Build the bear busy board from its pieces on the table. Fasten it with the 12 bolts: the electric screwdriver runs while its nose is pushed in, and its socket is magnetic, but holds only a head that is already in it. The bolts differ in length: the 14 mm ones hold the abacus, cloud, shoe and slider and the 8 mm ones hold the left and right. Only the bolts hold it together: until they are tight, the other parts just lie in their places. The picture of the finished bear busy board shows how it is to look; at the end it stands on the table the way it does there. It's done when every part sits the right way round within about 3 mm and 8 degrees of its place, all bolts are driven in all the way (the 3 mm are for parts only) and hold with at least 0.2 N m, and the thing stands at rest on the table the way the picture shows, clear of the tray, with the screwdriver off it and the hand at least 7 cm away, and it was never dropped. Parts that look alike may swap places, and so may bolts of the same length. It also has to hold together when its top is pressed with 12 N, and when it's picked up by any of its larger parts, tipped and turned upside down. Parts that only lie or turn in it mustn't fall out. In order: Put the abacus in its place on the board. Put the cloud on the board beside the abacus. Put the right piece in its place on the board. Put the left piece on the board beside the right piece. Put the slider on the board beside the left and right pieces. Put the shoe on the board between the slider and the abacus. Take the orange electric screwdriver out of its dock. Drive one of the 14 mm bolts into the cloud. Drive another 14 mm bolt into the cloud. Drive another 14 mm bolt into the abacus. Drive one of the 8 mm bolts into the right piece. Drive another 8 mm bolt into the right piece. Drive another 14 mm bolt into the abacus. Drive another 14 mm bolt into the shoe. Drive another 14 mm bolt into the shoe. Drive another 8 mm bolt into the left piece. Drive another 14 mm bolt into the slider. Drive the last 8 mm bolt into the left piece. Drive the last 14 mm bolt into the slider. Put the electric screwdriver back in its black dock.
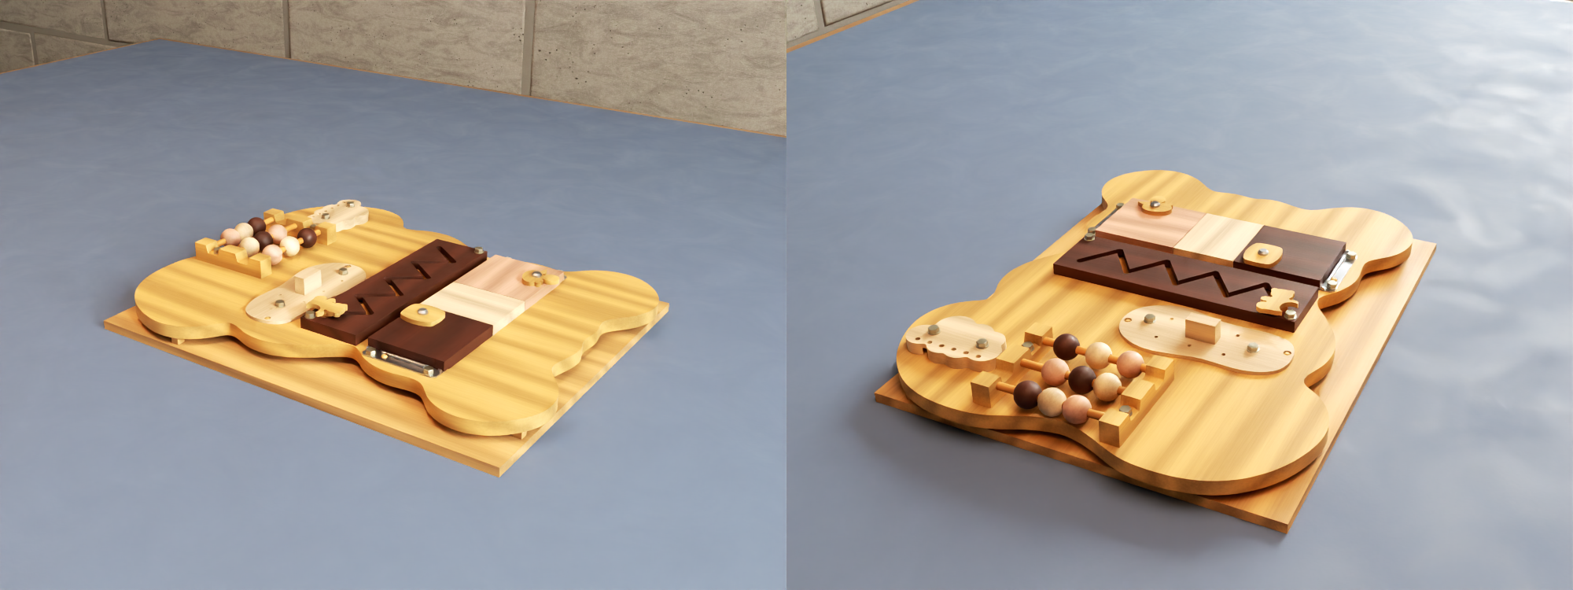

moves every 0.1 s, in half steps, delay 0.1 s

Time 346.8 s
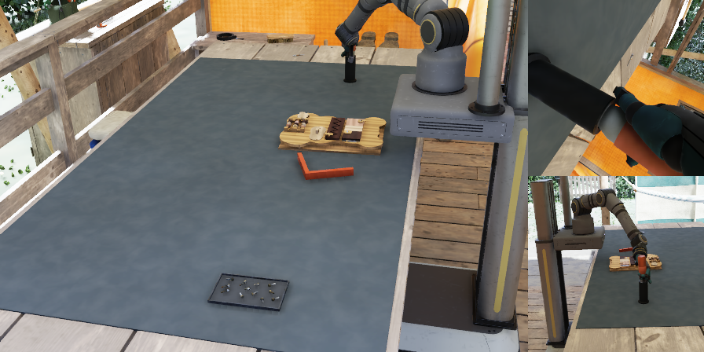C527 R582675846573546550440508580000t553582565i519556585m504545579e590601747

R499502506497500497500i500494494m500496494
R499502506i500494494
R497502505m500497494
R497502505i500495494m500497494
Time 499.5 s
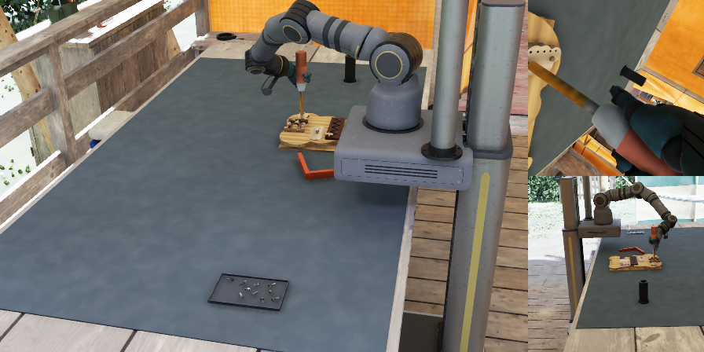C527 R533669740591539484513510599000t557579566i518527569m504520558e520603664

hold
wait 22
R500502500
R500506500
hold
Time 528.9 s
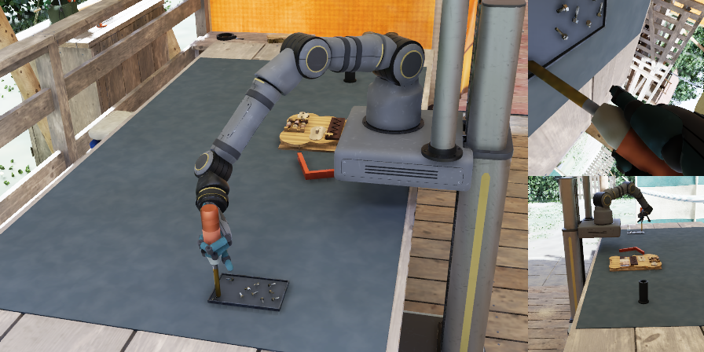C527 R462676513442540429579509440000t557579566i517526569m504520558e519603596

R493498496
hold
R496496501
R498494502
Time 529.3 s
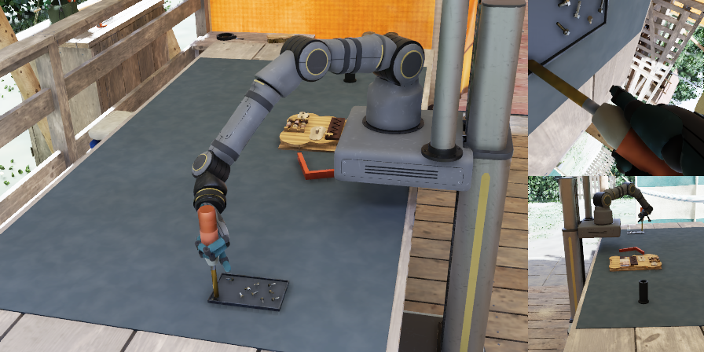C527 R461676513442540429579509440000t557579566i517527569m504520558e519605596

hold
hold
hold
hold
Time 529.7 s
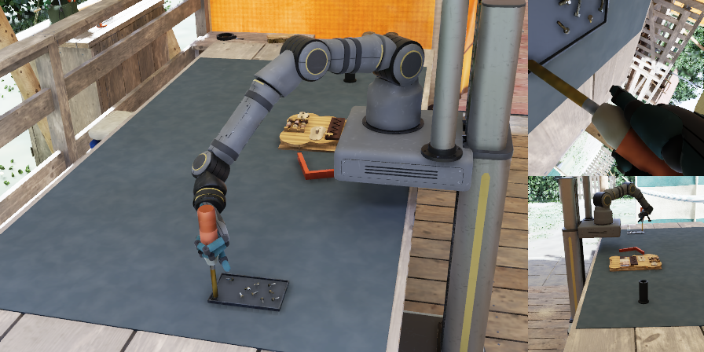C527 R461675513442539429579509440000t557579566i517527569m504520558e519605596

hold
hold
hold
hold
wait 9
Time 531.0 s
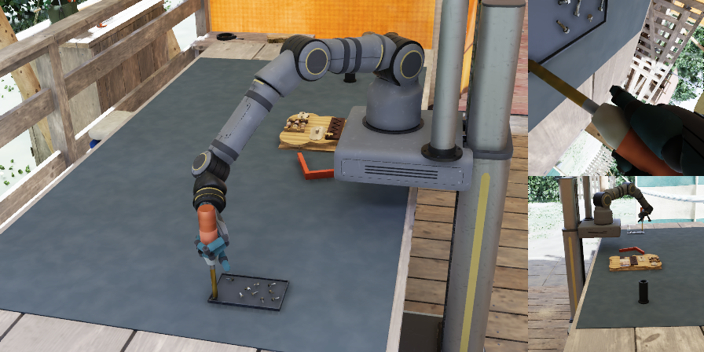C527 R461675513442539429579509440000t557579566i517527569m504520558e519605596

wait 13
R503494503
R505488505
R511476504500496502500
R517466506501492504500e511468496
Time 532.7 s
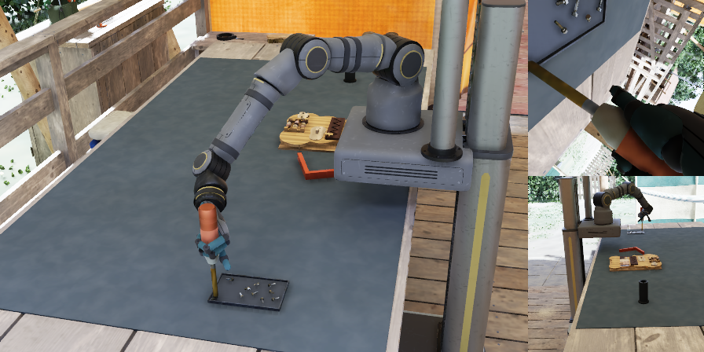C527 R461674513441539429579509440000t557579566i517527569m504520558e519604596

R532450503506484509500
R546438504509476514500
R558430504512470519500
R562432507514466521500
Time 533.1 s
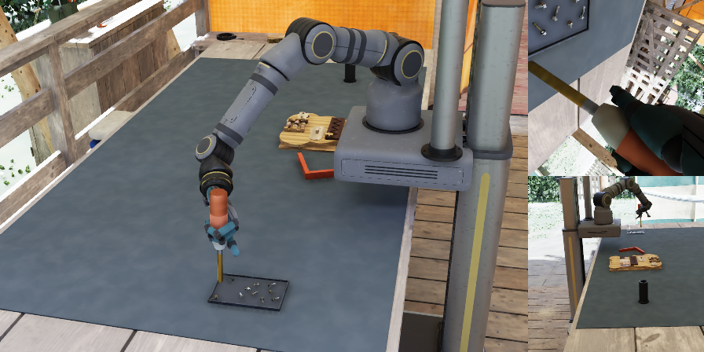C527 R468665513447537424585516449000t557579566i517527569m504520558e522595596

R562444505516466522500
R563458503516464522500
R560472505516464522500
R558480506516464522500
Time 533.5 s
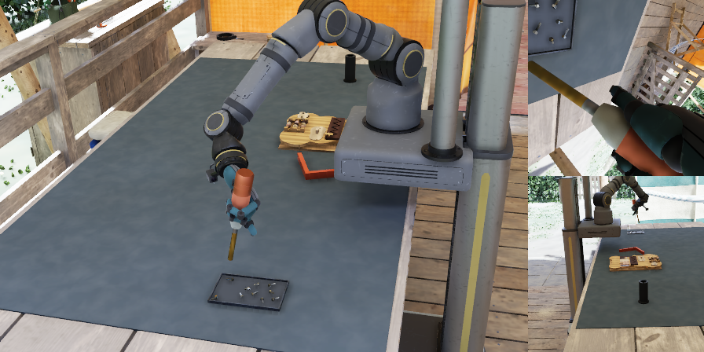C527 R479656513458538417590533470000t557579566i517527569m504520558e528584596

R554486505518464522500
R552494507518466522500
R548500506518466522500
R545502508518466522500
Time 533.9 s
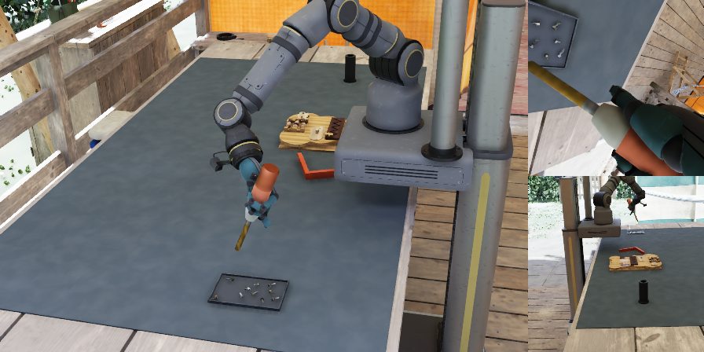C527 R490654514471541413588547493000t557579566i517527569m504520558e533579595

R543506509520466523500
R541508509520466523500
R539510510520466521500
R534512511518466520500
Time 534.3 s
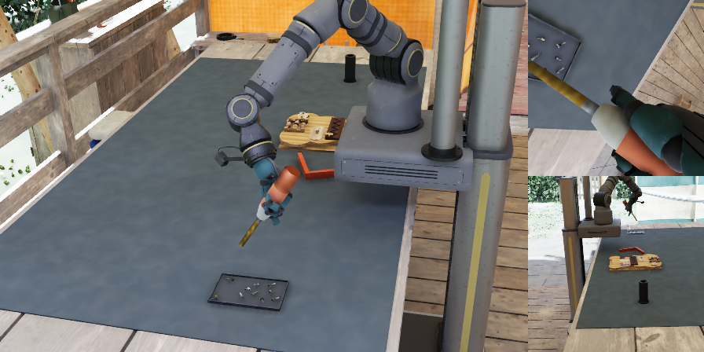C527 R498656515484548414579559517000t557579566i517527569m504520558e538576593

R530514515518464520500
R528518514518464520500
R523518515518466520500
R521520517518466520500
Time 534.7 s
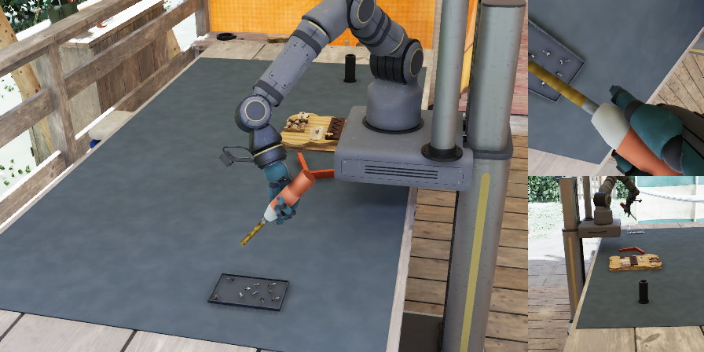C527 R504660517496556417564565540000t557579566i517527569m504520558e541576591

R518520520519464518500
R516522522519464518500e519508478
R509524524516464520500
R507528524514462519500
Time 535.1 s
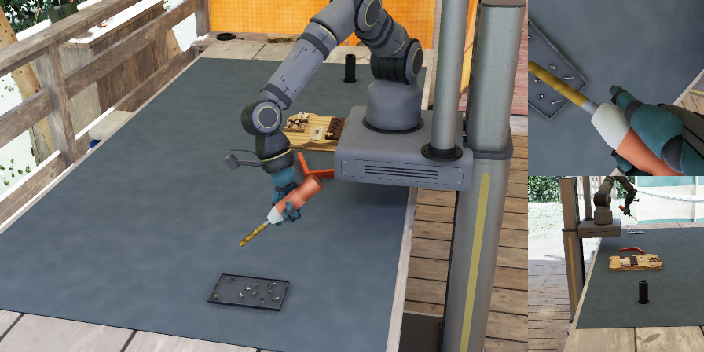C527 R508664520507564424545566560000t557579566i517527569m504520558e544577588

R500530527514462519500
R495530525514462519500
R488532526512462519500
R486536528510462519500
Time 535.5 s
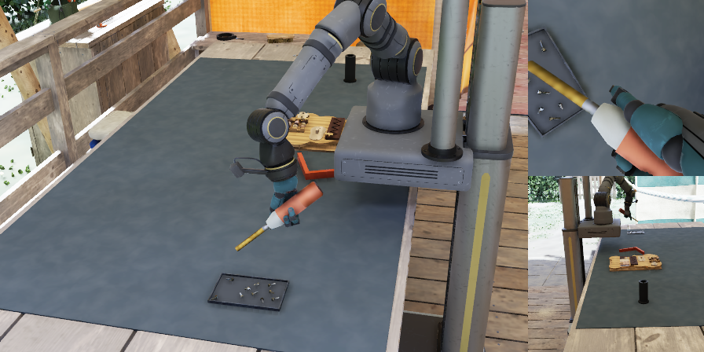C527 R508671525516572432521565573000t557579566i517527569m504520558e546578585

R482542529508462518500
R478550528506462518500
R471564529504460519500
R465576527502460519500
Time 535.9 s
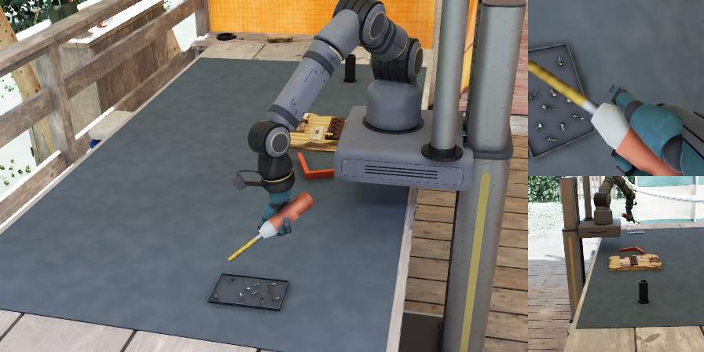C527 R505679530523577440495562578000t557579566i517527569m504520558e545581583

R461584528502460521500
R460580526500464518500
R470552518499476514500
R484522509
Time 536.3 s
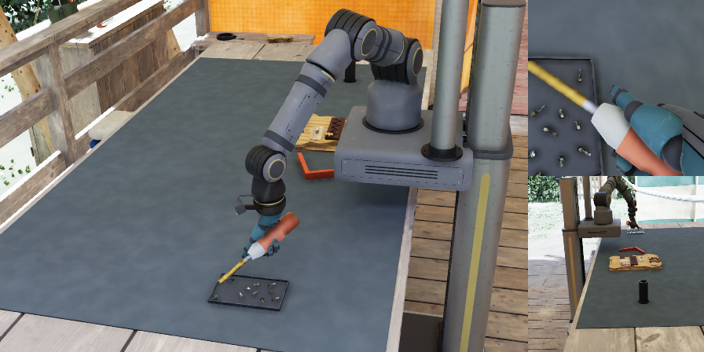C527 R498695535528580447469560574000t557579566i517527569m504520558e541589580

hold
hold
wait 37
R500498502
R505508495500504502500
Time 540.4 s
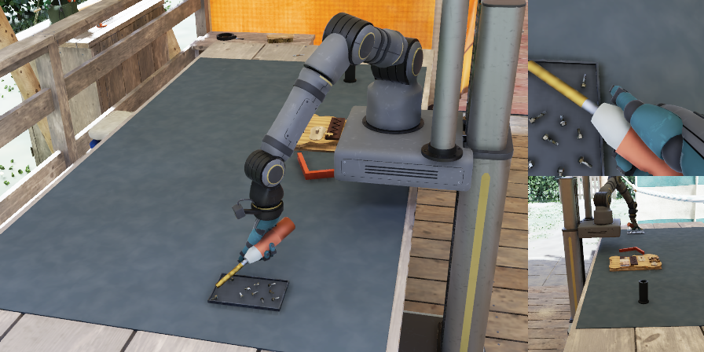C527 R497696535528580447466560573000t557579566i517527569m504520558e540591580

R512520484500510502500
R512524482502510500500
R505518487502508500500
R499510496
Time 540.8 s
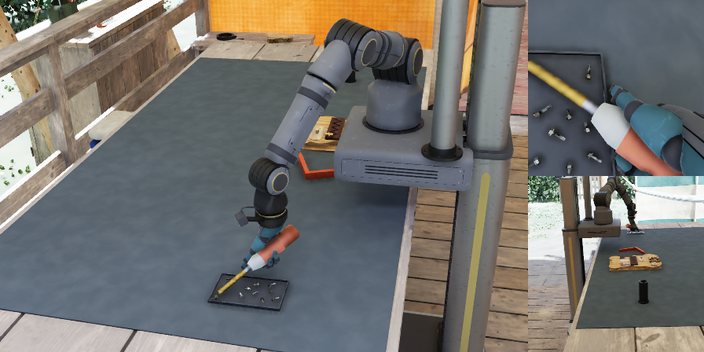C527 R499700532525581446469559575000t557579566i517527569m504520558e541593578

hold
hold
hold
hold
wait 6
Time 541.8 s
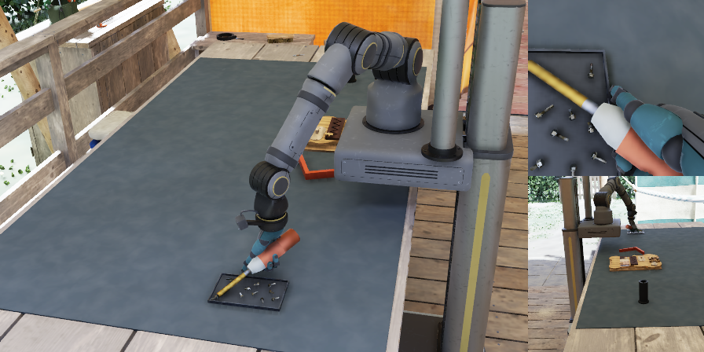C527 R498701532524581446470559575000t557579566i517526569m504520558e541595577

R500498502500500498500
hold
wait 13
R498496500
R496496499
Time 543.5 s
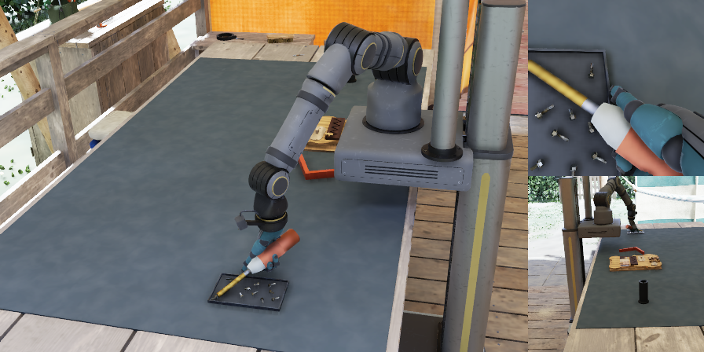C527 R498701532524581446470559575000t557579566i517526569m504520558e540595577

hold
R496498501
hold
R496498501502498500500
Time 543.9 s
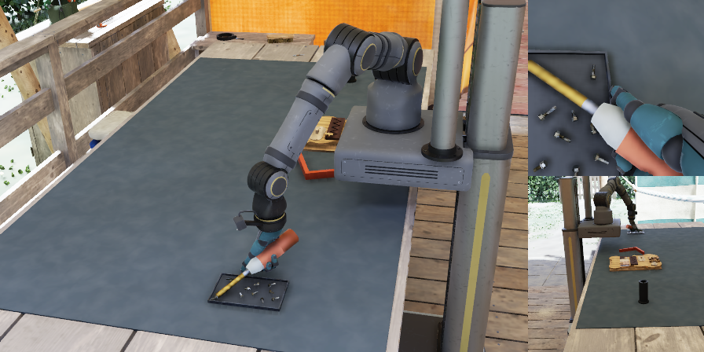C527 R498701531524581446470559575000t557579566i517526569m504520558e540595577

R496498501507496504500
R495498503514494509500
R497500505520490512500
R497500505522490513500
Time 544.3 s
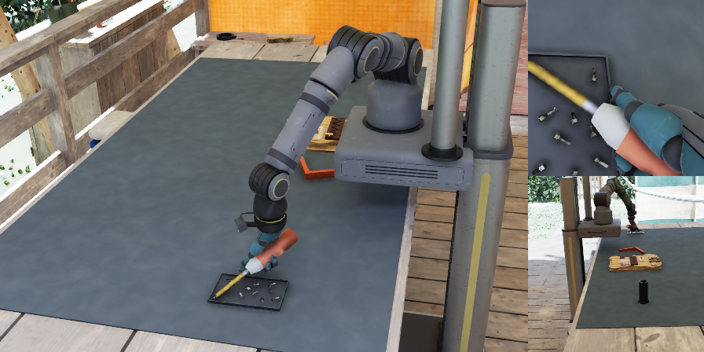C527 R497701532523584451467554577000t557579566i517526569m504520558e541596576

R497500505522488513500
R497500505524488513500
R494500507523488515500
R494500507523488515500
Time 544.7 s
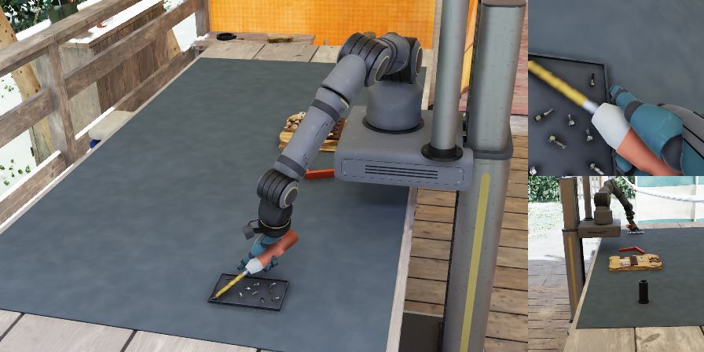C527 R497702533518592465457540581000t557579566i517526569m504520558e546599573

R494500507523488515500
R494500507523488515500
R494500507523490515500
R495498505524488513500
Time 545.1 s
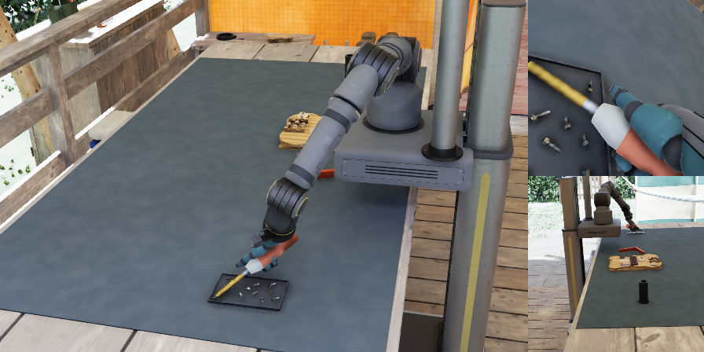C527 R496702535511597479449524582000t557579566i517526569m504520558e551604569

R494498507524488513500
R494498507524488513500
R494498507521488515500
R495498505520490512500
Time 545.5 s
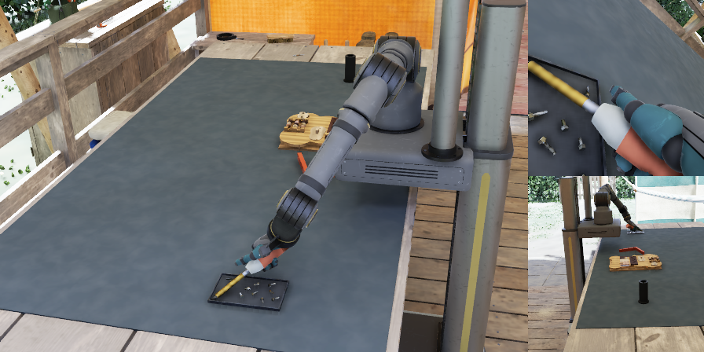C527 R495703536504600494442507581000t557579566i517526569m504520558e554609567

hold
hold
hold
hold
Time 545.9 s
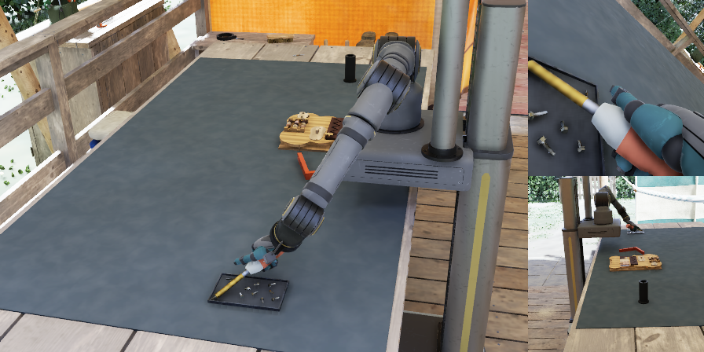C527 R494703537500600501439499579000t557579566i517526569m504520558e556612566

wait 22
R499496504
R501494504
R503492507
R505492507
R507488508
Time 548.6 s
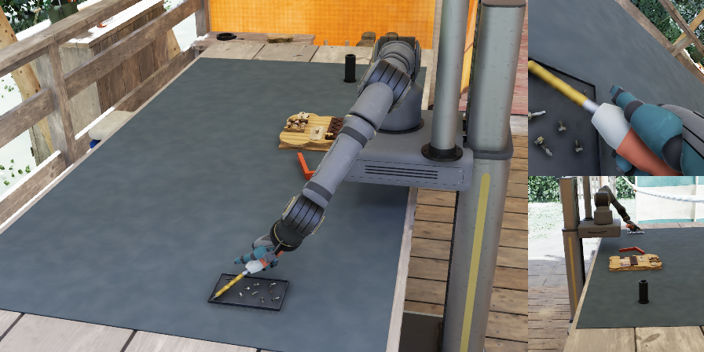C527 R495702537500600501439499579000t557579566i517526569m504520558e556611566

R507474506
R502444502
R498430502
R496444501
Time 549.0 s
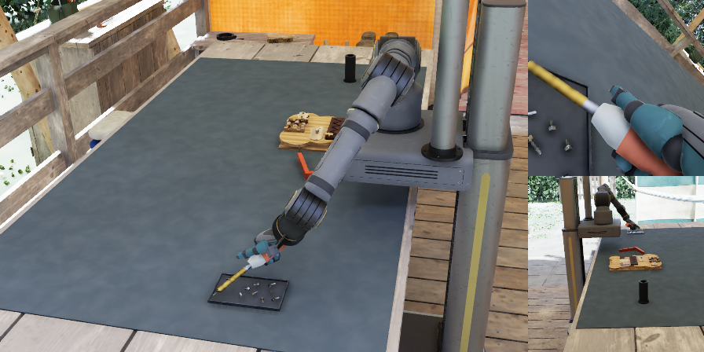C527 R496698538500600501439499579000t557579566i517526569m504520558e558607566

R498474502500500500500
hold
hold
hold
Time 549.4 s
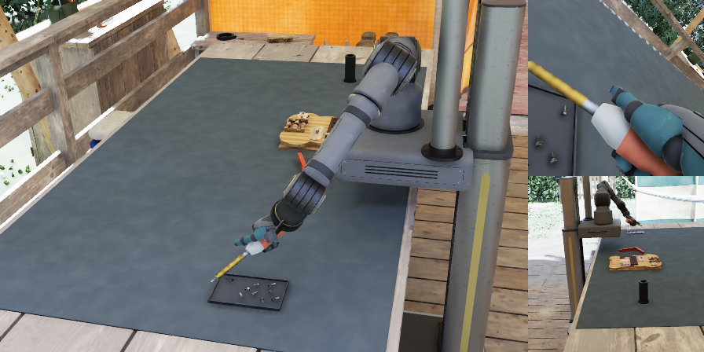C527 R495692538500600501439499579000t557579566i517526569m504520558e559603567

hold
hold
R500496502
hold
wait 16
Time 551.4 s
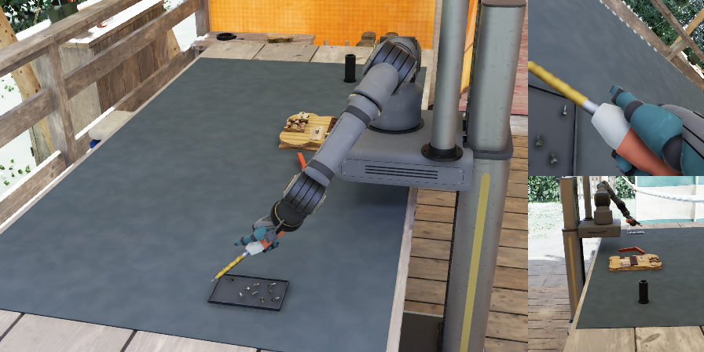C527 R495692538500600501439499579000t557579566i517526569m504520558e559603567

hold
hold
hold
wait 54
R503492517495502497500
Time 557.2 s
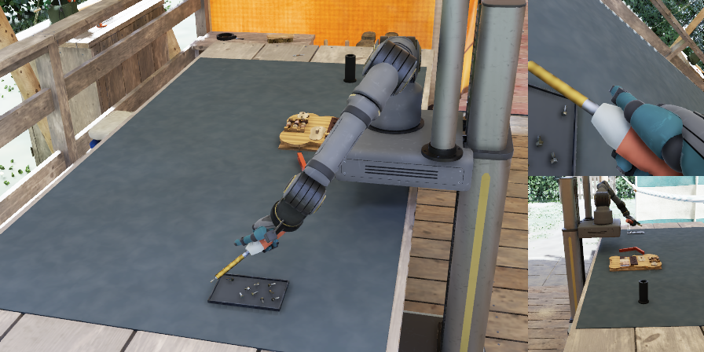C527 R495692538500600501439499579000t557579566i517526569m504520558e559603567

R508480547482508488500
R514468577471512482500
R517458594466514476500
R517452600467512474500
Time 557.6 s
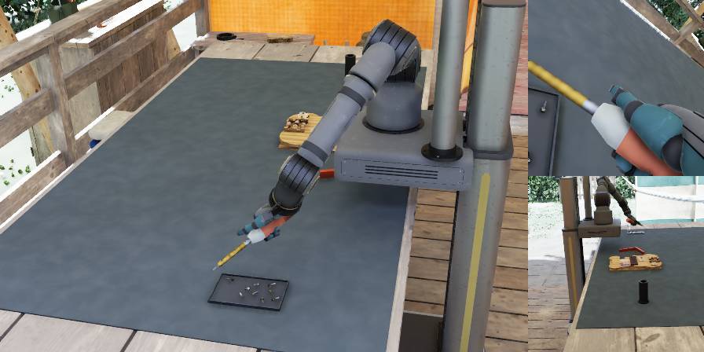C527 R497688546507599489443513581000t557579566i517526569m504520558e559593570

R517446604467512472500
R515444610467512472500
R514446616471510473500
R514450617473508472500
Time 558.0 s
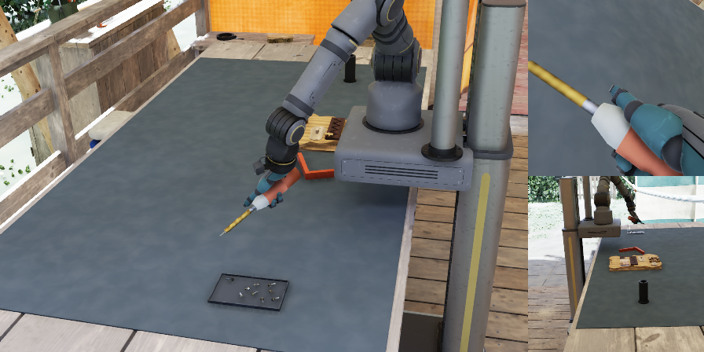C527 R501679564521592467454539579000t557579566i517526569m504520558e555573586

R513456619479506473500
R512458623483504474500
R512460625489502475500
R512460625495500476500
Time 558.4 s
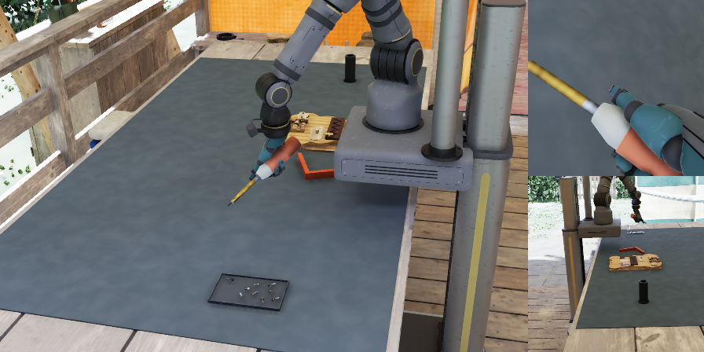C527 R504671585533582454464556574000t557579566i517526569m504520558e551561604

R512462623501498478500
R512462623509498479500
R513462621516496483500
R513462619522496484500
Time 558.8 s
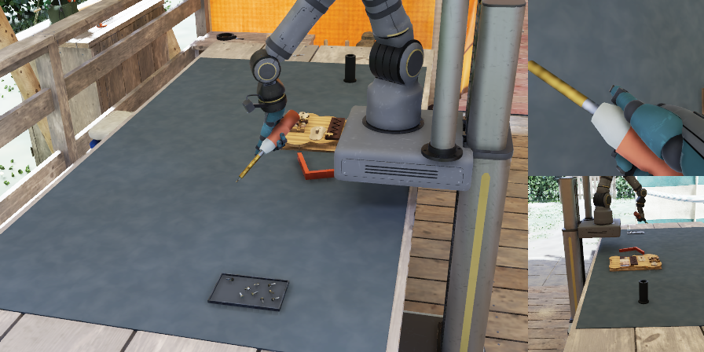C527 R507664607544577454471560575000t557579566i517526569m504520558e552557615

R514462616528494485500
R515462610534494487500
R515462603539496490500e512496503
R518464598545496491500
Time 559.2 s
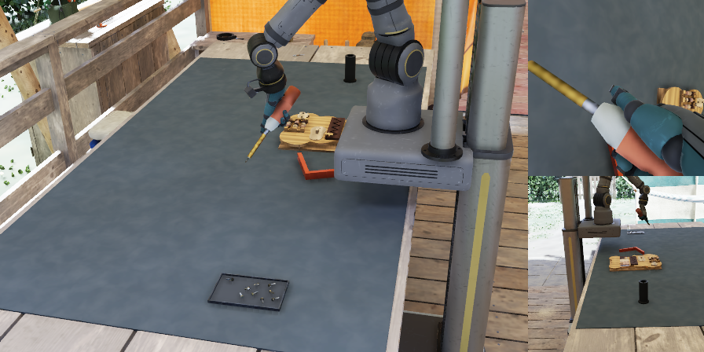C527 R510658627552580469474550583000t557579566i517526569m504520558e554556620

R519468592547496492500
R522474589548498494500
R525480585548500496500
R528484580548502496500
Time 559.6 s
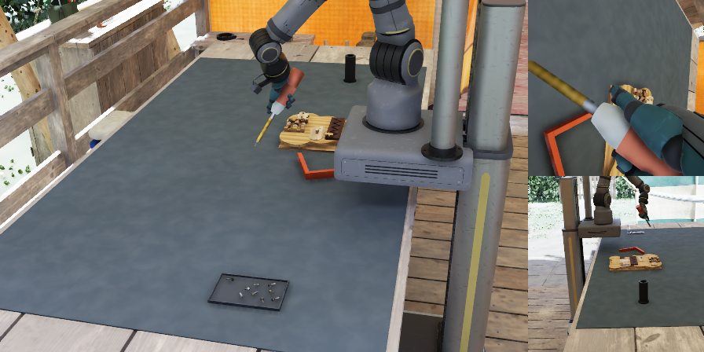C527 R515653644556583491474527593000t557579566i517526569m504520558e556555620

R528486578548504496500
R528490578546506496500
R530494580544508495500
R531500582540510496500
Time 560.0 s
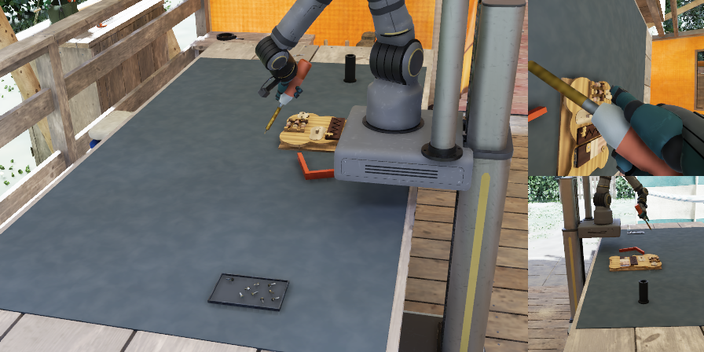C527 R521651659558580512478502597000t557579566i517526569m504520557e555556618

R529502584534514495500
R527504585528518494500
R524504589520520492500
R523504593513522488500
